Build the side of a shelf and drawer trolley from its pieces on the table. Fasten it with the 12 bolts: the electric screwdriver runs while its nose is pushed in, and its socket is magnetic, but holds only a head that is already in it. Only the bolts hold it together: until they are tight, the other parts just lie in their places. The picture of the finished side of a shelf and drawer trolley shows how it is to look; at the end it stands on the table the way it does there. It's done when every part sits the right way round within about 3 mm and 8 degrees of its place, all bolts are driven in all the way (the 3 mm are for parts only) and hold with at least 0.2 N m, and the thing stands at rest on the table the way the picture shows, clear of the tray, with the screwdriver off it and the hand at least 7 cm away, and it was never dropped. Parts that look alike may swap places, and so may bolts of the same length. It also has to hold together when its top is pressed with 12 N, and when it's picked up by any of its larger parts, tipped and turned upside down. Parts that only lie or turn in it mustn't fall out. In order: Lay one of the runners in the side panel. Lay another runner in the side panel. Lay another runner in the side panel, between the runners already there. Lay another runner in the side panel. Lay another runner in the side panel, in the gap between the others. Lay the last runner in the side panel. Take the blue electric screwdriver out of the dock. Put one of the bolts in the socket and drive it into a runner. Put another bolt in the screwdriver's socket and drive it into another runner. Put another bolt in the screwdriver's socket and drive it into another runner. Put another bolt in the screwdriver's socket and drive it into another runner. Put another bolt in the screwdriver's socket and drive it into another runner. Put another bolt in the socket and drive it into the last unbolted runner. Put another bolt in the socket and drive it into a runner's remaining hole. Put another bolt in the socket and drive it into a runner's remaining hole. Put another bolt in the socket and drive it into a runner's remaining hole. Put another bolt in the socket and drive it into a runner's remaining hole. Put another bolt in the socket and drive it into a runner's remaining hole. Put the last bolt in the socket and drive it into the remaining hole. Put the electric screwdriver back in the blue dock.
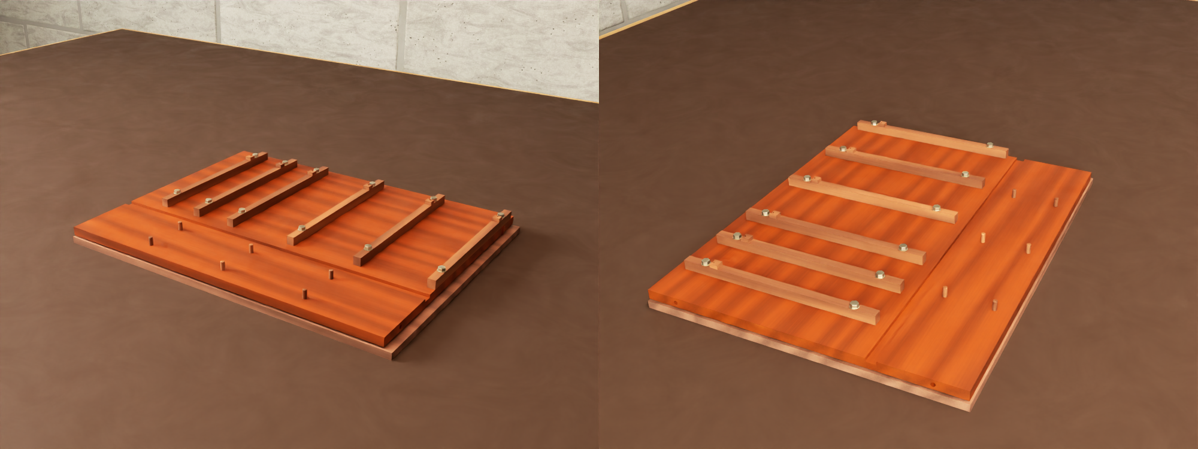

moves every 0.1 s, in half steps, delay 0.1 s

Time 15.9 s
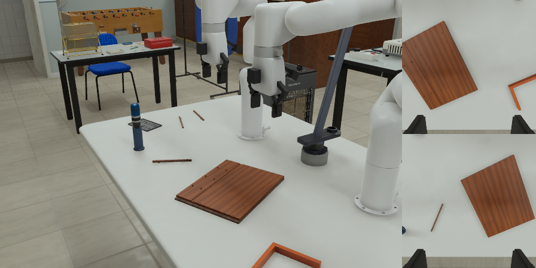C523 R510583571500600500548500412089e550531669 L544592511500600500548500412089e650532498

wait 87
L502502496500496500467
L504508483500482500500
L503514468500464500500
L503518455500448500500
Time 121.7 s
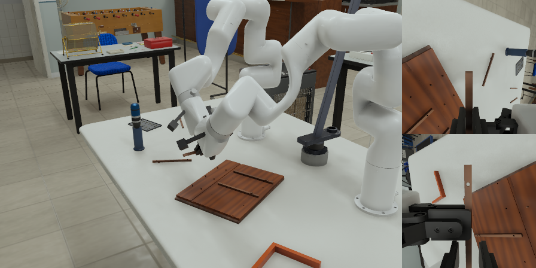C523 R503627534535570438466571561020e546531637 L497627526466571562466430562007e608533504

hold
hold
hold
hold
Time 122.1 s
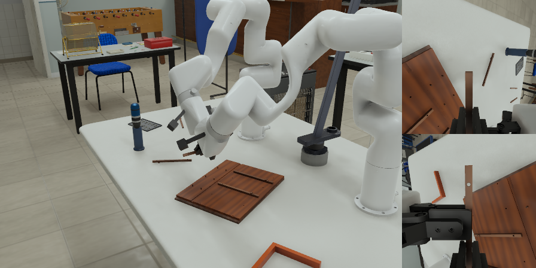C523 R503627534534570438466571561006e546531637 L497627526466571562466430562007e608533504

hold
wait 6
L500500500500500500515
hold
hold
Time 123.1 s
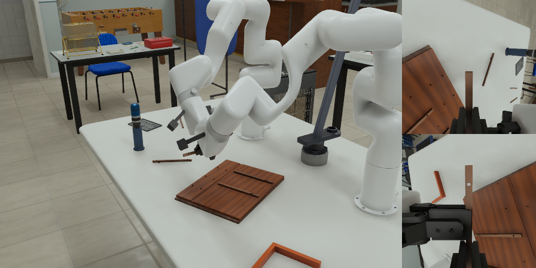C523 R503627534534570438466571561006e546531637 L497627526467571562466430562007e608533504

hold
hold
hold
hold
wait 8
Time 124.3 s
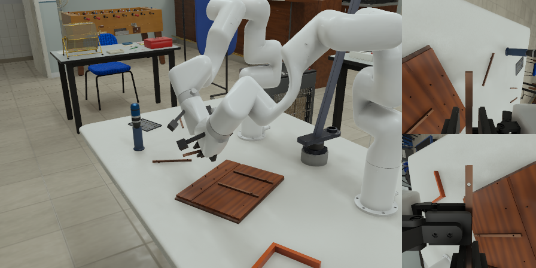C523 R503627534534570438466571562006e546531637 L497627526467571562466430562022e608533504

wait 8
L503494495
L511478485
L522466467
L537462446
R504504499504502499500 L551472425
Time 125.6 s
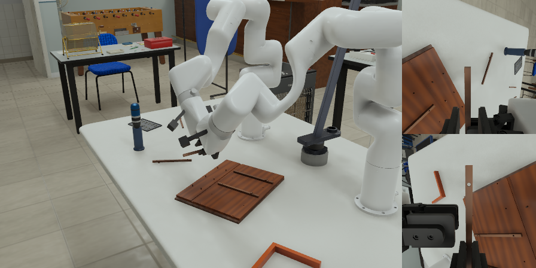C523 R503627534534570438466571562006e546531637 L499623523466571562466430562022e612532504

R517510501513510497500 L560492417
R534520502524520494500 L566508418
R545530506536530492500 L567512422
R556536506543538491500 L567508422
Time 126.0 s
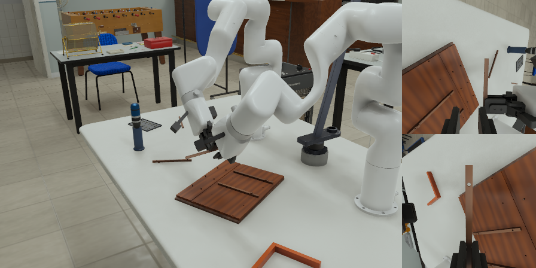C523 R506629534532575442473566570006e547531638 L511620506466571562466430562022e620530504

R559536509544542493500 L567512422
R555534511541542496500 L563510423
R553536512541544498500 L567510422
R555538511541546501500 L568508426
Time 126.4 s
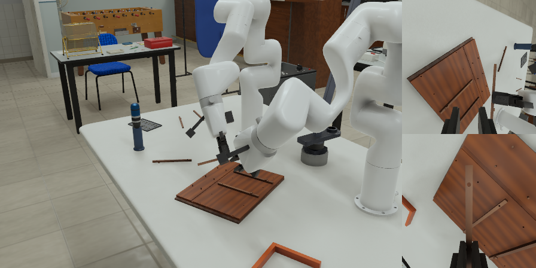C523 R518636536522589460500541591006e549530639 L525622490466571562466429562022e625530503

R555532508538548504500 L565512432
R556532506537550505500 L558512436
R555534508535550506500 L543512452
R550536509532548509500 L525508468
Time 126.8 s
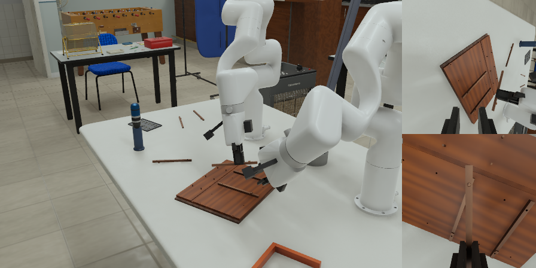C523 R530644538510598481532515594006e552531635 L538624475466571562466429562022e627530502

R542538505526538509500e524514460
R528542505517526507500
R514548504508514503500
R510550505503506500500 L500500500
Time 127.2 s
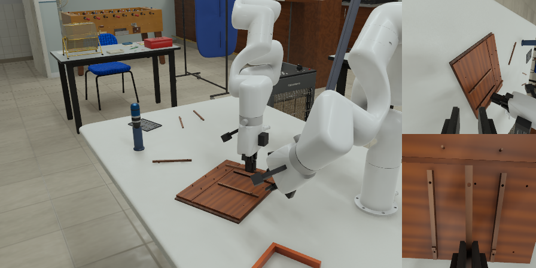C523 R538652539501600498556501583006e557534627 L541625471466571562466429562022e626530501

R503542503
R497530503
R500516500
hold
